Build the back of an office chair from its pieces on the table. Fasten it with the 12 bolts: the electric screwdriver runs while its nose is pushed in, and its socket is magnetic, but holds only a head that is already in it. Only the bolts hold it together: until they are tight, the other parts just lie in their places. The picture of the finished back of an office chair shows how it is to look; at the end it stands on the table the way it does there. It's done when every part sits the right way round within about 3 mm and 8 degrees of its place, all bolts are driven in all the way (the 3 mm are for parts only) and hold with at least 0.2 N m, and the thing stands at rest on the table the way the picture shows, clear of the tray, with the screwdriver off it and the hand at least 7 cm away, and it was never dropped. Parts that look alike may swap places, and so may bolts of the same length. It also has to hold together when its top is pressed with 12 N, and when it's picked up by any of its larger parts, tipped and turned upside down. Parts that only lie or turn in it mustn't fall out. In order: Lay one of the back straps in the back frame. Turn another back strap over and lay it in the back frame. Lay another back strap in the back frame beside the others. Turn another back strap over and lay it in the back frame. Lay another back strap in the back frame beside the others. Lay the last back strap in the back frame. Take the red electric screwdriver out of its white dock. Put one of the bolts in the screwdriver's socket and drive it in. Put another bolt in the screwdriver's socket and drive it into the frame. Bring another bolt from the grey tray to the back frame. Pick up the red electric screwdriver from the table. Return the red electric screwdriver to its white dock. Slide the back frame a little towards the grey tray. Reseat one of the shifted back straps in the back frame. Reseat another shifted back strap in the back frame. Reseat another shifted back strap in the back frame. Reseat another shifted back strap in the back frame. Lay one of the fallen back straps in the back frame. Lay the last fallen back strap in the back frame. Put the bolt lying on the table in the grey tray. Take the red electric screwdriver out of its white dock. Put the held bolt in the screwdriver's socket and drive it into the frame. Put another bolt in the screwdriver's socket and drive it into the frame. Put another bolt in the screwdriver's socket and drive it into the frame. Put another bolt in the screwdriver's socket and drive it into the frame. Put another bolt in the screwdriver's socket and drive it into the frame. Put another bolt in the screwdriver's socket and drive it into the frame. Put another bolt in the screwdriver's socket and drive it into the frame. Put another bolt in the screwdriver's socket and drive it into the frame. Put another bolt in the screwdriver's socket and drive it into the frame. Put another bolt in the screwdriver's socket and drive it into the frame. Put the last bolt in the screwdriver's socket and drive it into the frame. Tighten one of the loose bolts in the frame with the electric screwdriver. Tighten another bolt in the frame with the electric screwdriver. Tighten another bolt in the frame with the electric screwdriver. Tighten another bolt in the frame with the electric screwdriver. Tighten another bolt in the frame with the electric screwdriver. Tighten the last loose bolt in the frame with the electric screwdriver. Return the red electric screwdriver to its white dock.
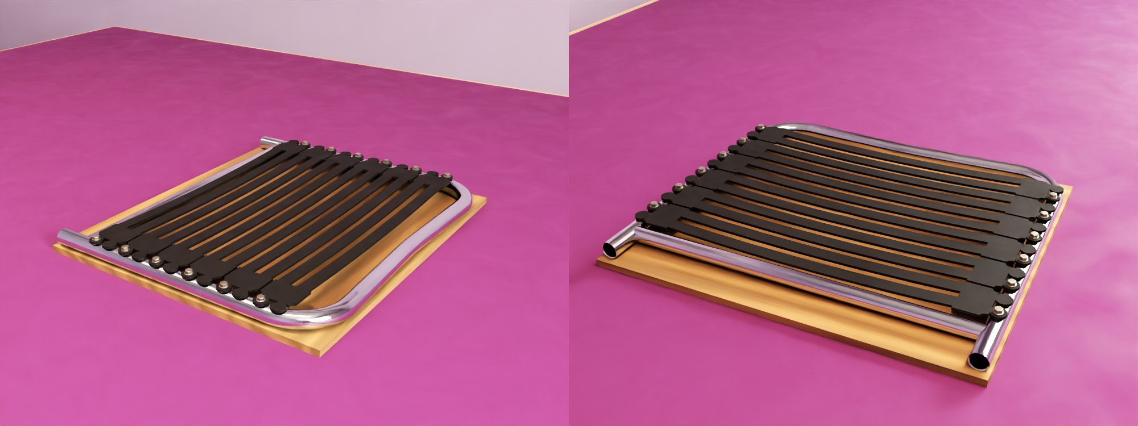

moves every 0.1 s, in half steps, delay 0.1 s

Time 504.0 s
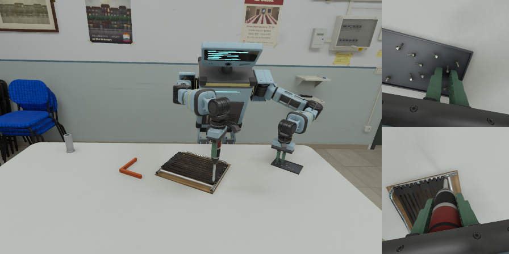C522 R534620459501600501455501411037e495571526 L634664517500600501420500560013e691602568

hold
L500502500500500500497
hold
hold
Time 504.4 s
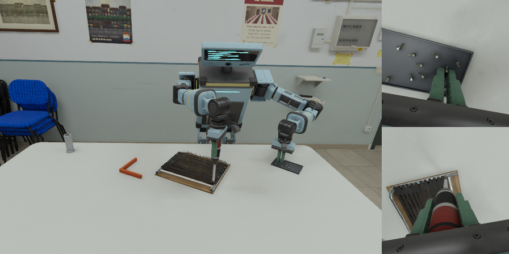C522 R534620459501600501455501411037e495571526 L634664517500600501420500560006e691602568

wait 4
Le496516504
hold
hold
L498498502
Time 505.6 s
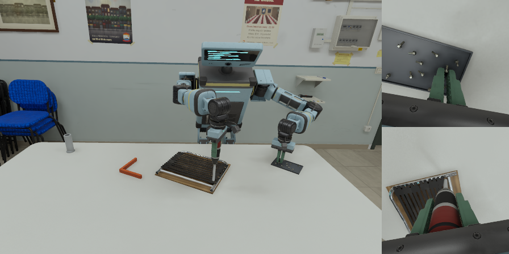C522 R534620459501600501455501411037e495571526 L633663517500600501416500555006e690604569

L507496507500442500500
L504502506500444500500
L502508504500460500500
L500508502500478500500
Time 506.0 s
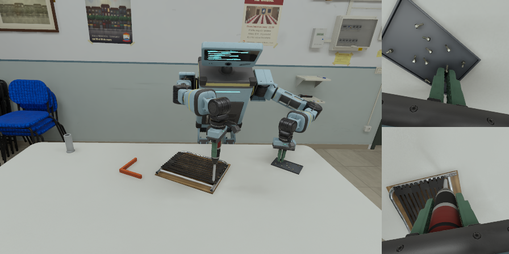C522 R534620459501600501455501411037e495571526 L635662519500600501402500519006e691604571

L500508500500492500500
hold
hold
hold
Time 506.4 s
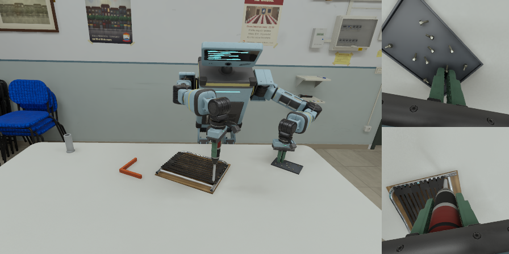C522 R534620459501600501455501411037e495571526 L635664519500600501401499512006e691605571

hold
hold
hold
L498500500500500500505
hold
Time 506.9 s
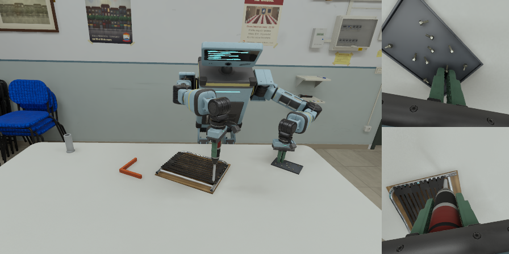C522 R534620459501600501455501411037e495571526 L635664519500600501401499513006e691605571

hold
hold
L502498502
L502494502500502500500
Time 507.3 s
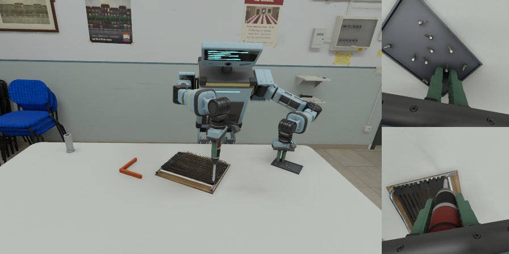C522 R534620459501600501455501411037e495571526 L634664519500600501401500513011e691605571

L502488498500514500500
L500486496500534500503
L500488494500554500500
L498492494500574500495
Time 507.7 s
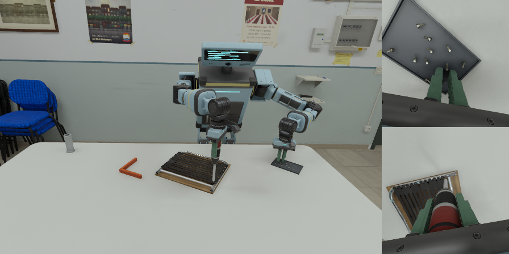C522 R534620459501600501455501411037e495571526 L635662518500600501403500525014e691604571

L497494492500588500500
L497496492500592500500e497486488
L499496492500592500500
L499496492500594500500
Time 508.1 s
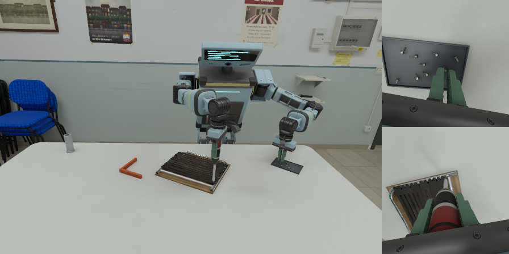C522 R534620459501600501455501411037e495571526 L634660516501600501436500577007e691602569

L500496494500594500500
L501496492498592500500
L501496492498592500500
L499496492500594500500
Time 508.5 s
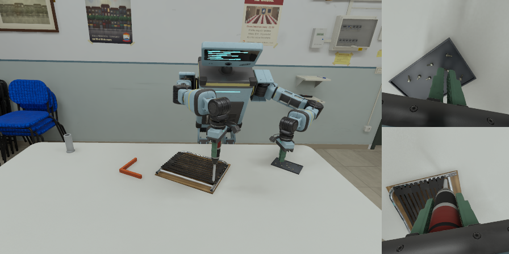C522 R534620459501600501455501411037e495571526 L634659514501600499503501600007e690600567

L497494492500594500500
L497494492500594500500e497486490
L500496494500592500500
L500496494500592500500
